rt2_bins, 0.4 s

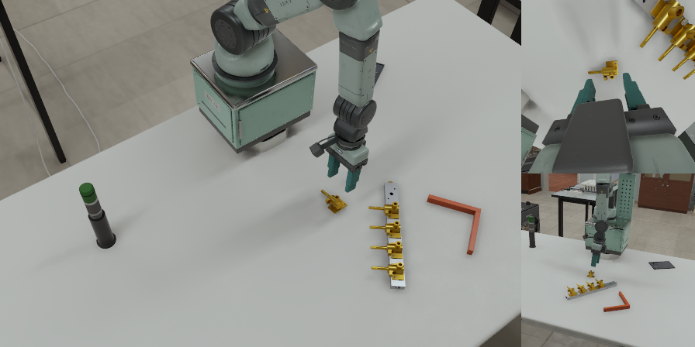R 333 30 90, 8 -10 -99, 100 5 8, 53. Camera 962 -648 1276, -50 35 -79, 57 82 0

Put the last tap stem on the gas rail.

0 128 136 109 56 107 119 112
